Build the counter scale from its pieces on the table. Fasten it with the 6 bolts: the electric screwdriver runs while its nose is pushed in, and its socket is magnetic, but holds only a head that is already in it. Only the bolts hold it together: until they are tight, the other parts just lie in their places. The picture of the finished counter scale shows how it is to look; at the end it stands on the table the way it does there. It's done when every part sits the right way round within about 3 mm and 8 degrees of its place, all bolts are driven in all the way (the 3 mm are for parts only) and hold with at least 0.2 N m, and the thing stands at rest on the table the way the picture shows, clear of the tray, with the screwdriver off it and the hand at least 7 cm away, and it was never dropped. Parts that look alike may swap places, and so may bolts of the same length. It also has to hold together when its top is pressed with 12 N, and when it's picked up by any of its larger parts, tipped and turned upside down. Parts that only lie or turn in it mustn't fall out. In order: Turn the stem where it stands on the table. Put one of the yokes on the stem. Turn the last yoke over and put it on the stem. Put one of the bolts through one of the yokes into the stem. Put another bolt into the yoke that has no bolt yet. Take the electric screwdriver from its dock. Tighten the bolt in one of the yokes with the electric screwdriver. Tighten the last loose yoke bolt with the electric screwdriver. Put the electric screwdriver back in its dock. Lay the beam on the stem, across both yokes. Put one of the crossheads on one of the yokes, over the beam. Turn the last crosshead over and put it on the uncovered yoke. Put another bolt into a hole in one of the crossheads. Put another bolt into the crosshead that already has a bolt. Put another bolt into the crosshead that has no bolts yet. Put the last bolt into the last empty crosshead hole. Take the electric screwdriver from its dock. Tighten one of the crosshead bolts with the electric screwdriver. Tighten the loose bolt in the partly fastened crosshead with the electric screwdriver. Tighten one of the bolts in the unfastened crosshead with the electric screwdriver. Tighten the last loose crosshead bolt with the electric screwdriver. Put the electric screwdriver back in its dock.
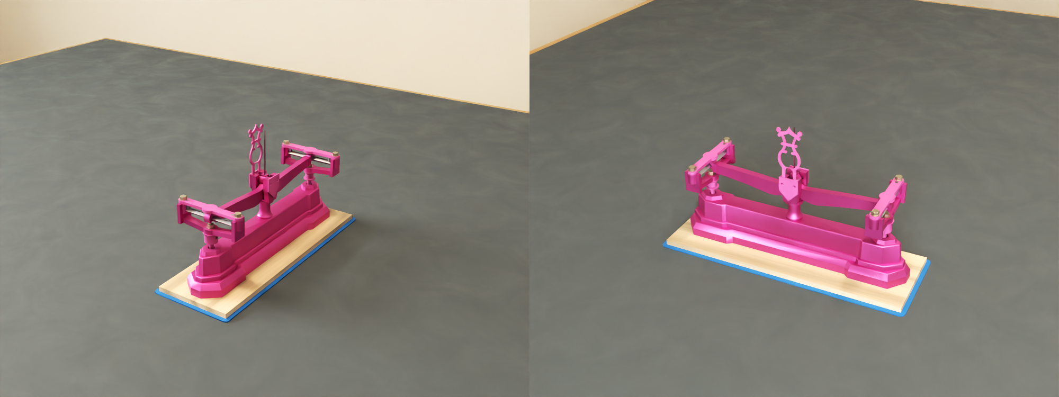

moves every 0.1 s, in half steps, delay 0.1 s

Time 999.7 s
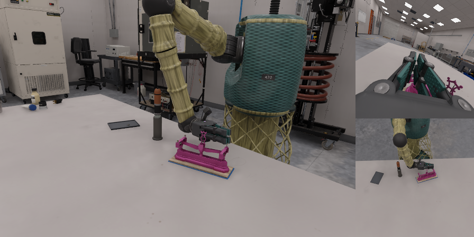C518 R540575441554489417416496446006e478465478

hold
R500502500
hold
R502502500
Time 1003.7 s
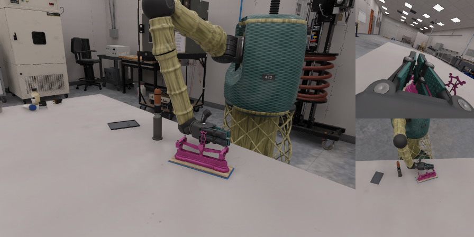C518 R540577441554489417416496446006e478467478

hold
hold
hold
hold
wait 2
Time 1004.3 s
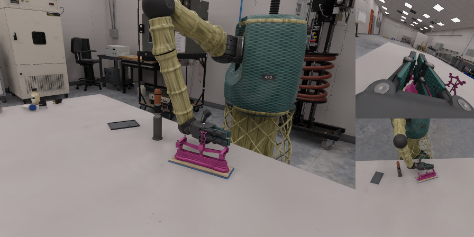C518 R540577441554489417416496446006e478467478

hold
hold
hold
hold
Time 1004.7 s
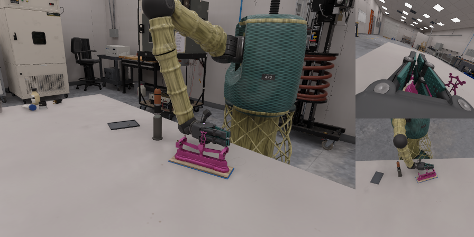C518 R540577441554489417416496446006e478467478

hold
hold
hold
R500502500500500502514
R500502500500500502508
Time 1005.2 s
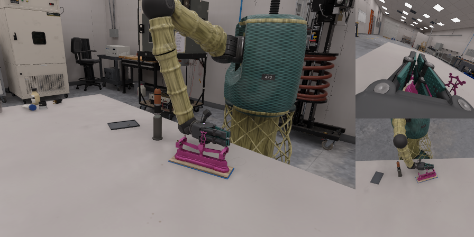C518 R540577441554489417416496446006e478467478

hold
hold
hold
hold
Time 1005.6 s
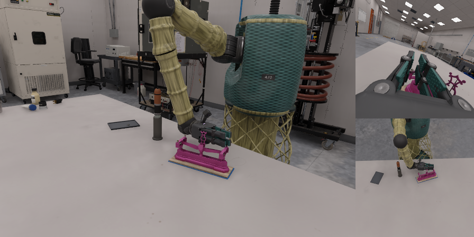C518 R540577441554490417416495446014e478467478

hold
R500498502
R497496505
R494496510
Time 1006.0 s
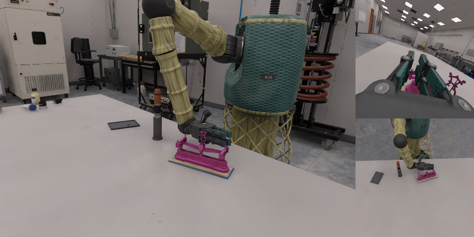C518 R540577441554490417416495446014e478467478

R493494512
R493490514
R493490514
R495492512
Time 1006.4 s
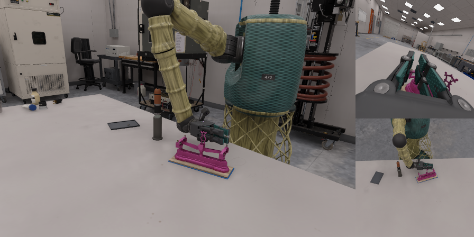C518 R538575444554490417416496446014e477465480

R496494507
hold
hold
hold
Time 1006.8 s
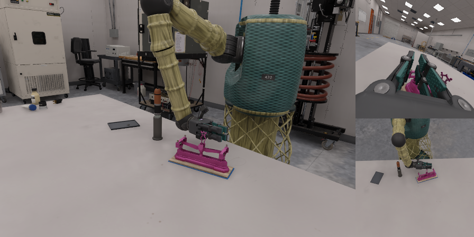C518 R538574445554490417416495446015e476464480

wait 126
R500494500502500500500
R498486500505500503500
R491470504513498509500
R484456508522498515500
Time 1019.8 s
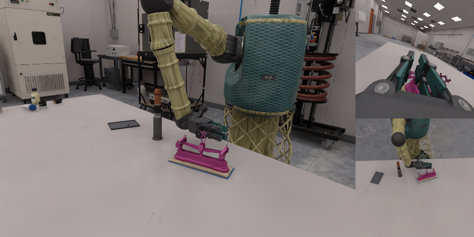C518 R537572445555493417416496446014e478457482

R472452511530496521500
R464456513535494526500
R452460514538494528500
R435462519542490528500
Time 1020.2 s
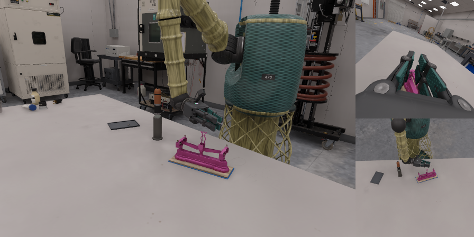C518 R530563448557522420419495441014e495426491

R420466525545488530500
R410476527542486528500e615422521
R405488526540482527500
R402498527535480524500
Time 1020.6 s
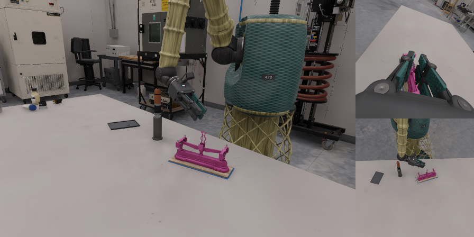C518 R512556454555556438426498433014e517409497

R401508533530480521496
R405516539525480518500
R407522542521480517500
R413526547519478518500
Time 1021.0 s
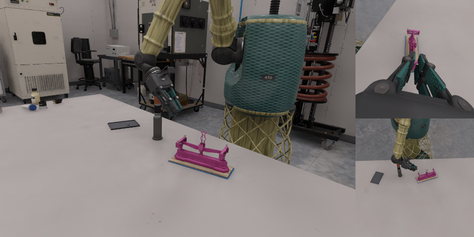C518 R490558461553575460437503422010e521413491

R417528554517478516500
R421530561515480517500
R424532567511482518500
R429532570508484516500e463526491
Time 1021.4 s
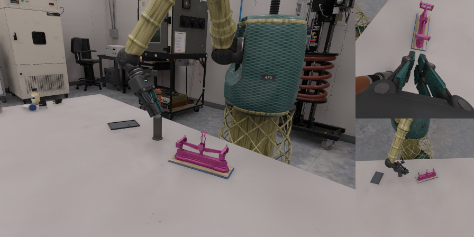C518 R472564474548585476449505414010e516420485

R438534571508486515500
R443536574506486515500
R447538575504488516500
R450538579503490514500
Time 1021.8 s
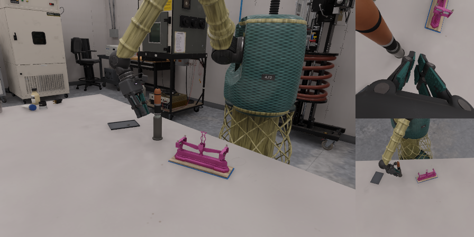C518 R458572489540590484458503409010e506425486

R453538582503492512500e444520516
R456536586503494512500
R460534588502496510500
R464534587502496508500
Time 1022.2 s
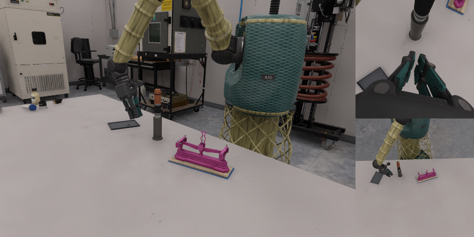C518 R447579507533594487462501407010e493429490

R468536585504498507500e438522532
R472538577503500505500
R479538565501500504500
R486534549
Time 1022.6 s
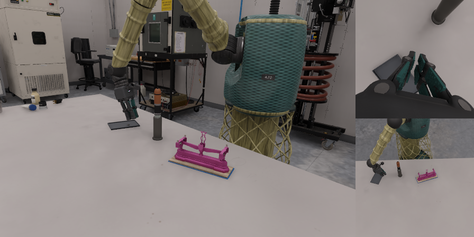C518 R440588525529595489463500407010e480434498

R491528531
R495518514
R501510504500500502500
R502506501
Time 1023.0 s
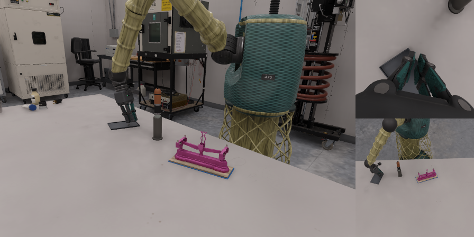C518 R438593531529595489463500407010e475437500

hold
hold
hold
hold
hold
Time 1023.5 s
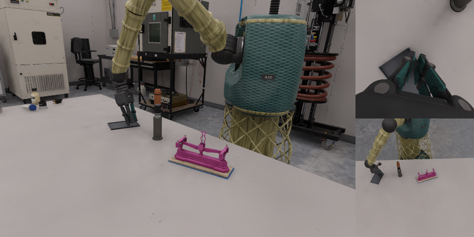C518 R438594531528595489463500407010e475437500

hold
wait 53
R502502500
R502504501
R502508501502500500500
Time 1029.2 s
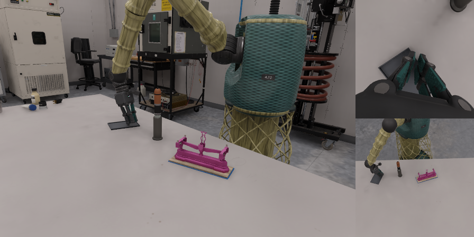C518 R438594531528595489463500407010e474438500

R500510500
R500510500
R500510500
R502506500
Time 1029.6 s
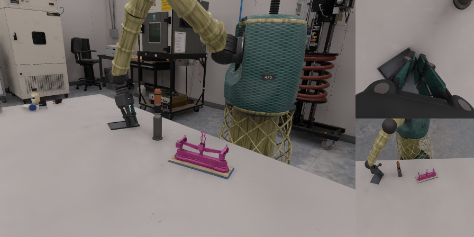C518 R438597531528595490463501407010e473440499

R502502500
hold
R502502501500500500490
hold
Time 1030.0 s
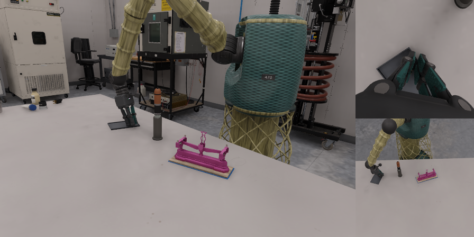C518 R438597531528595490463501407009e473440499

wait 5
R500500500
R500498500
R502492500
R502486500
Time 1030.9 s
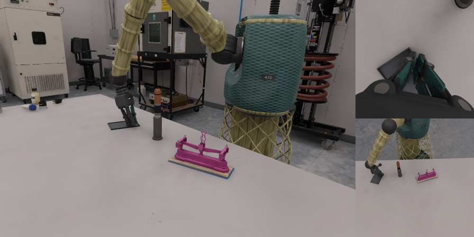C518 R438597531528595490463501407006e473440499

R502484500
R502488501
R502492501e501492506
R500496500
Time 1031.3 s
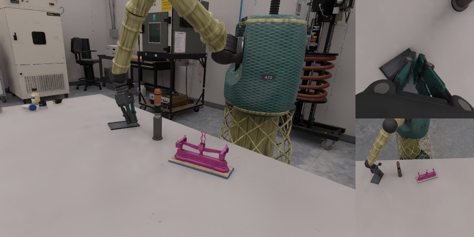C518 R438594531528595490463501407006e475438499

hold
hold
hold
hold
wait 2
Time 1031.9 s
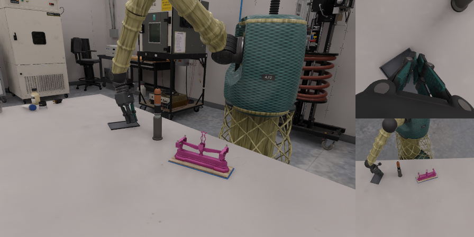C518 R438594531528595490463501407006e475438499

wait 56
R503498497
R505492488500500498500
R511484477499500494500
R516472457497500488500
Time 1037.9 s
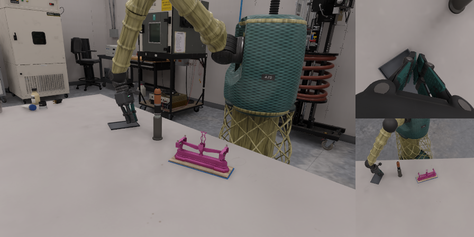C518 R439592529530595489463501407006e477437498

R524462440496500483500
R531458428495498479500e529484484
R537456418494498475500
R542458413493496473500
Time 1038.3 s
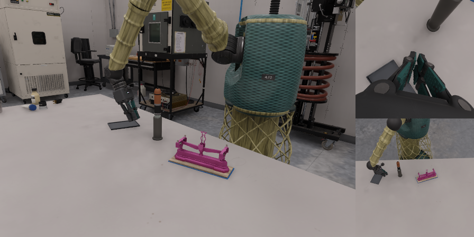C518 R446584513544589487464504407006e484434493

R547464410493494471500
R549468409493492471500
R550470411493492471500e507498496
R552470413493492471500
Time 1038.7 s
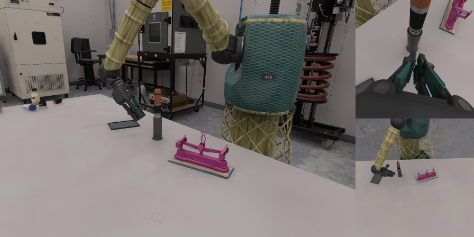C518 R456576493562577486471507405006e489433490

R555470414493492471500
R556472412492492469500
R556474412492490469500
R557476415492490469500
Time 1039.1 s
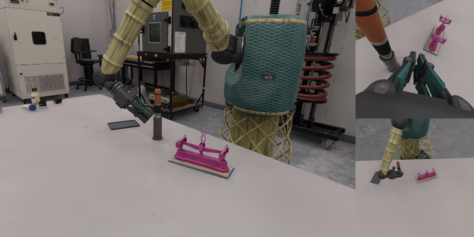C518 R469570474579561489480508402006e490435487

R561478416492492469500e488518495
R567480421492492469500
R570480425492492469500
R572482426494492468500
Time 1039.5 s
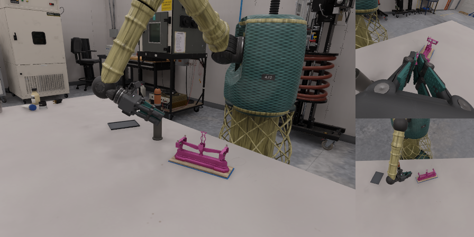C518 R483566457591541493489507401006e489440484

R574484427494492468500
R577486431493492471500
R580488432493492471500e497534480
R582494434495492470500
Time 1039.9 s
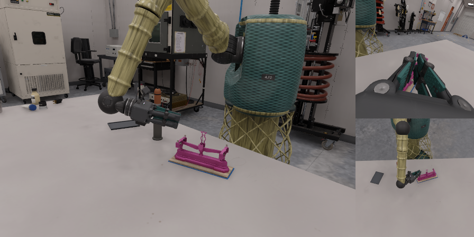C518 R500563441598519499498504400006e490447479

R585502437495494470500e475546490
R587506443495496472500e468548496
R583512452496498476500
R581522461497498480500
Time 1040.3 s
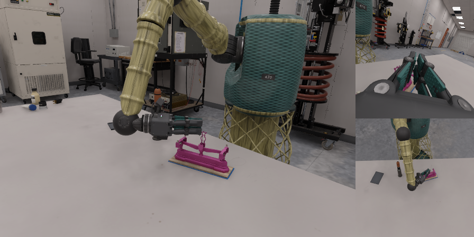C518 R519564429600499504504501400006e487457475

R573532469500498484500
R553534480499500490500e504548476
R531532490499502494500
R513522495500502498500
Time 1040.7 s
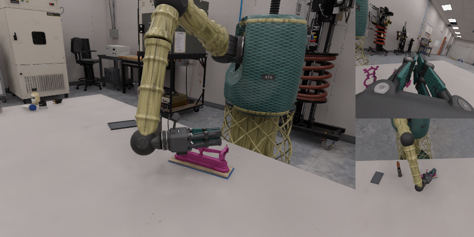C518 R531571425599490506506500400006e489467469

R505512497
R502506500500500500500
hold
hold
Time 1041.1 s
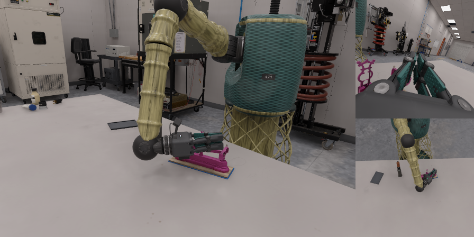C518 R531573424599489505505500400006e489469469

hold
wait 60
R502500500
R502502500
R502504500
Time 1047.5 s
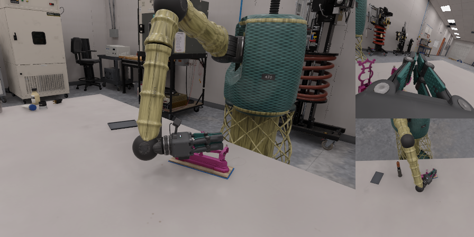C518 R532573424599489505505500400006e489469469

R502506500
R502506500
R502506500
R502506501
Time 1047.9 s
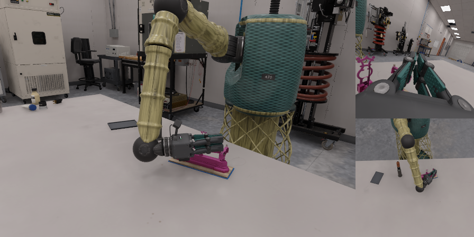C518 R532574424599489505505500400006e489471468

R500504502498502500500
hold
R500500500500500502500
hold
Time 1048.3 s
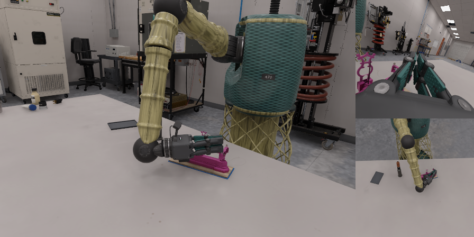C518 R532575424599490505505499400006e489471468

hold
hold
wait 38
R502502501
hold
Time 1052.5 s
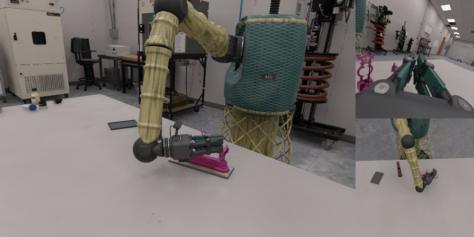C518 R532575424599490505505500400006e490471468

R502502500
hold
R500502500
R500504500
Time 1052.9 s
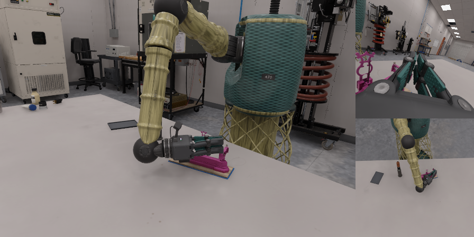C518 R532576424599490505505500400006e490471468

hold
R500502502
R500502502
R502504500
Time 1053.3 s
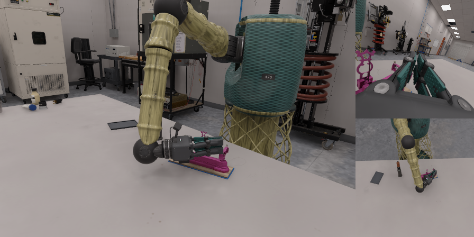C518 R532576424599490505505500400006e489472468

R502502500
hold
hold
hold
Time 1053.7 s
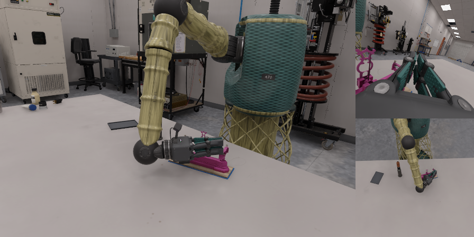C518 R532577424599490505505500400006e490472468

R500500500
hold
hold
hold
hold
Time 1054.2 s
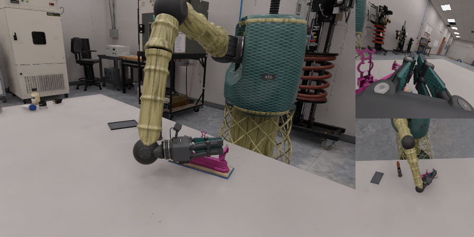C518 R532577424599490505505500400006e490472468

hold
hold
hold
hold
